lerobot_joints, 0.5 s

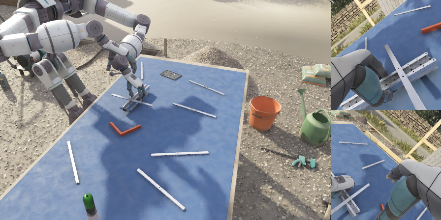R joints 109 76 -85 126 68 -63 40, 624 -302 324, 0 0 -100, 97 26 0, 119, tips 21 -14 152, 30 130 154, 6 130 154. L joints 93 16 -102 104 29 -78 93, 632 -151 43, 1 1 -100, -99 11 -1, 28, tips 22 -34 153, 30 -83 154, 6 -83 154. Torso joints 487. Base. Camera 1234 -1428 968, -24 77 -59, 95 31 2
{"right_j1.pos": 109.1, "right_j2.pos": 76.1, "right_j3.pos": -85.0, "right_j4.pos": 126.1, "right_j5.pos": 67.9, "right_j6.pos": -62.6, "right_j7.pos": 40.4, "right_grip.pos": 100, "right_thumb_x.pos": 21.3, "right_thumb_y.pos": -13.5, "right_thumb_z.pos": 151.9, "right_index_x.pos": 29.9, "right_index_y.pos": 129.7, "right_index_z.pos": 153.6, "right_middle_x.pos": 5.8, "right_middle_y.pos": 130.3, "right_middle_z.pos": 154.5, "left_j1.pos": 92.6, "left_j2.pos": 16.3, "left_j3.pos": -102.2, "left_j4.pos": 103.6, "left_j5.pos": 29.0, "left_j6.pos": -77.8, "left_j7.pos": 93.4, "left_grip.pos": 24, "left_thumb_x.pos": 21.8, "left_thumb_y.pos": -34.4, "left_thumb_z.pos": 153.1, "left_index_x.pos": 29.8, "left_index_y.pos": -82.7, "left_index_z.pos": 154.5, "left_middle_x.pos": 5.9, "left_middle_y.pos": -83.4, "left_middle_z.pos": 154.5, "t1.pos": 487.3, "forward.pos": 0.0, "left.pos": 0.0, "turn_left.pos": 0.0}

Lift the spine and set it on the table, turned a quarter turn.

{"right_j1.pos": 109.0, "right_j2.pos": 76.1, "right_j3.pos": -85.0, "right_j4.pos": 126.2, "right_j5.pos": 67.8, "right_j6.pos": -62.6, "right_j7.pos": 40.5, "right_grip.pos": 100, "right_thumb_x.pos": 21.3, "right_thumb_y.pos": -13.4, "right_thumb_z.pos": 152.0, "right_index_x.pos": 30.0, "right_index_y.pos": 129.5, "right_index_z.pos": 153.6, "right_middle_x.pos": 5.7, "right_middle_y.pos": 130.2, "right_middle_z.pos": 154.5, "left_j1.pos": 99.9, "left_j2.pos": 22.9, "left_j3.pos": -101.5, "left_j4.pos": 109.9, "left_j5.pos": 36.5, "left_j6.pos": -68.1, "left_j7.pos": 79.2, "left_grip.pos": 11, "left_thumb_x.pos": 24.8, "left_thumb_y.pos": -67.4, "left_thumb_z.pos": 141.0, "left_index_x.pos": 29.2, "left_index_y.pos": -59.0, "left_index_z.pos": 146.5, "left_middle_x.pos": 6.4, "left_middle_y.pos": -70.7, "left_middle_z.pos": 150.2, "t1.pos": 487.9, "forward.pos": 0.1, "left.pos": 0.0, "turn_left.pos": 0.0}
